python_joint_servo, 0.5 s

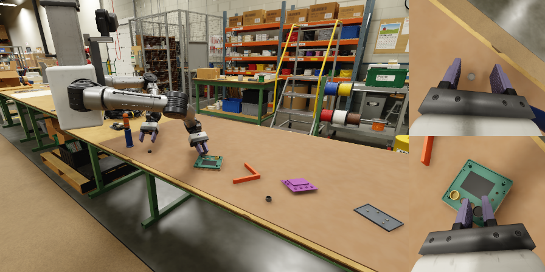R joints 85 24 -119 88 62 -103 -28, 548 -255 56, 10 -76 -65, -99 -13 0, 22. L joints 89 25 -125 121 -62 19 -59, 291 -25 84, -39 -66 -64, -86 51 0, 60. Torso joints 286. Base. Camera 170 -1258 537, 34 88 -35, 93 -37 -2
right.servo_j([1.484, 0.427, -2.079, 1.536, 1.075, -1.791, -0.481])
right.gripper.move(0.022)
left.servo_j([1.557, 0.433, -2.175, 2.120, -1.079, 0.329, -1.033])
left.gripper.move(0.060)
torso.move(0.286)
base.move(0.000, 0.000, 0.000)

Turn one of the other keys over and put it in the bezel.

right.servo_j([1.466, 0.421, -2.085, 1.519, 1.060, -1.779, -0.473])
right.gripper.move(0.015)
